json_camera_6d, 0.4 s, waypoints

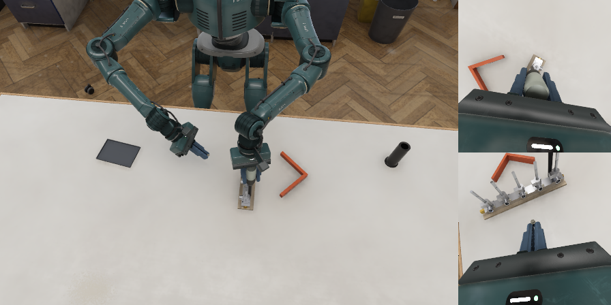R -86 8 1093, 69 55 47, -31 81 -49, 3. L 68 80 960, 7 72 69, -99 15 -5, 32. Base. Camera 1035, -3 -52 -86
{"right": {"position": [-0.086, 0.008, 1.093], "rotation": [0.655, -0.192, -0.730, -0.309, 0.815, -0.491], "gripper": 0.003}, "left": {"position": [0.068, 0.080, 0.960], "rotation": [0.142, 0.678, -0.722, -0.987, 0.151, -0.053], "gripper": 0.032}, "base": [0.000, 0.000, 0.000]}

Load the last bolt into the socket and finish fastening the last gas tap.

{"right": {"position": [0.004, 0.010, 1.070], "rotation": [0.473, -0.315, -0.823, -0.310, 0.815, -0.490], "gripper": 0.000}, "left": {"position": [0.068, 0.083, 0.965], "rotation": [0.142, 0.679, -0.720, -0.988, 0.148, -0.055], "gripper": 0.000}, "base": [0.000, 0.000, 0.000]}
